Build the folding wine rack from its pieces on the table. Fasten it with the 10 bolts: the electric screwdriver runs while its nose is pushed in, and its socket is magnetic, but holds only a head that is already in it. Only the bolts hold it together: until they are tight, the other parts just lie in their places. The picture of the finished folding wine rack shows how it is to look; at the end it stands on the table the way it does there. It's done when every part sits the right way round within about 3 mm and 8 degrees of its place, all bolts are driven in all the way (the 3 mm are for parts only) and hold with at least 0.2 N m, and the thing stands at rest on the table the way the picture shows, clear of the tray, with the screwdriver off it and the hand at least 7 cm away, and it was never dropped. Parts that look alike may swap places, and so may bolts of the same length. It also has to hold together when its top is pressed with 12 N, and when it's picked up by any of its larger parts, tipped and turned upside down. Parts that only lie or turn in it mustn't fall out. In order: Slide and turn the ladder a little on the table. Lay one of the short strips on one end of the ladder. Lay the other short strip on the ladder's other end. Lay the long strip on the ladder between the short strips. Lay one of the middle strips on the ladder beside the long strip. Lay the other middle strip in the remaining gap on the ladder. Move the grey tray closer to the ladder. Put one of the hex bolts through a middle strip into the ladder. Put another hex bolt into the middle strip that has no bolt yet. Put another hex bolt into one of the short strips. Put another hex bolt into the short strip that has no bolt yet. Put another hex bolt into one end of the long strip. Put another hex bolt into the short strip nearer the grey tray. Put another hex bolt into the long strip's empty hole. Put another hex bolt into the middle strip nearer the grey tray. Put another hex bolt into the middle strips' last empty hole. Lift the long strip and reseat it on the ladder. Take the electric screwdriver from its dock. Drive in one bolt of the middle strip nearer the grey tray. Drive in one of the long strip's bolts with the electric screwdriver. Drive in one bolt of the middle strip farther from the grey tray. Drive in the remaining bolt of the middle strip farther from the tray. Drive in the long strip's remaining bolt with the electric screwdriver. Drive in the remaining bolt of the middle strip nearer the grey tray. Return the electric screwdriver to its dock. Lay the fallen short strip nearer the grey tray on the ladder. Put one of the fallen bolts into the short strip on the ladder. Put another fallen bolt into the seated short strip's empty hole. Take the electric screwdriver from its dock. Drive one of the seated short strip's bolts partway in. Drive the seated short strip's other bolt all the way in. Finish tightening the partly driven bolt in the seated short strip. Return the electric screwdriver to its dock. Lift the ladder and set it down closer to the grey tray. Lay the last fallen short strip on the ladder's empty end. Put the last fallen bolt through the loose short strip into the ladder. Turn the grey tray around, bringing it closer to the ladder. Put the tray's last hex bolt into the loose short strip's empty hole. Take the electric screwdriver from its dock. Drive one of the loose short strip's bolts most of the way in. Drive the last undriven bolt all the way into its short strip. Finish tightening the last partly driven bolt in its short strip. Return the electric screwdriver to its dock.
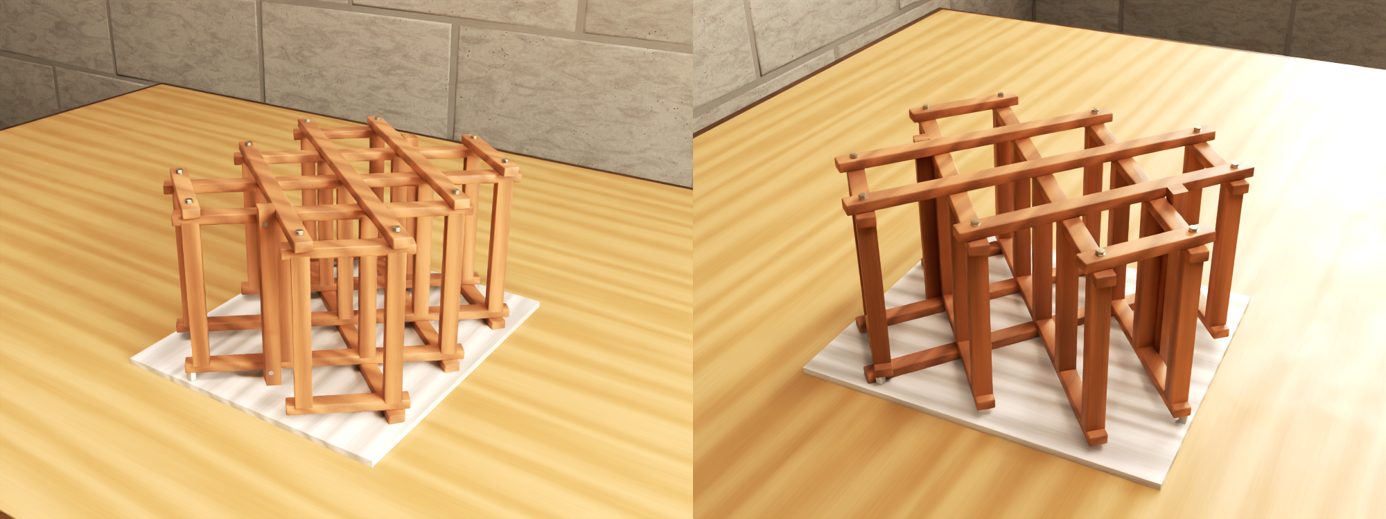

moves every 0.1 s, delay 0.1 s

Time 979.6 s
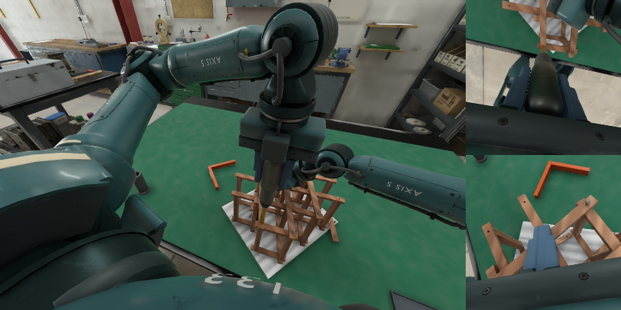C541 R519597338445569547564498577000e596543257 L515559302501600499593499462034e456526344 E537540

hold
hold
hold
Le509524503
hold
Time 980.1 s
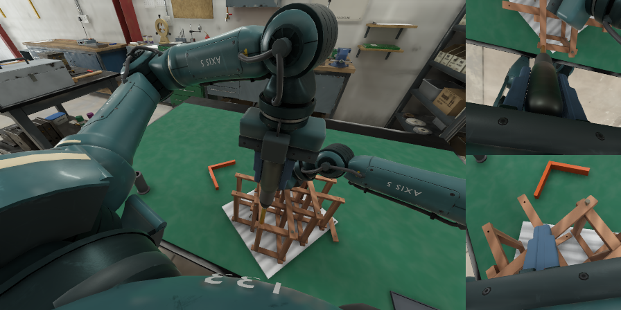C541 R519597338445569547564498577000e596543256 L515559302501600499593499462034e456526344 E537540

L501504502
L500502502
L500500501e497495499
L500497501e496490499
L500496501e496489499
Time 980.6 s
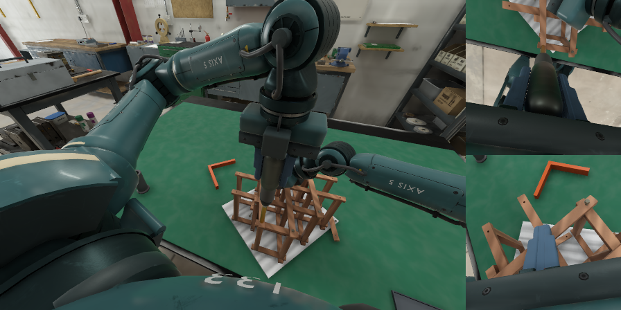C541 R519595338445569547564498577000e596542256 L515557302501600499593499462034e458529344 E537540

L500495501
L500493501e497489498
L501491501e497486497
L501491501
L500493501e498492498
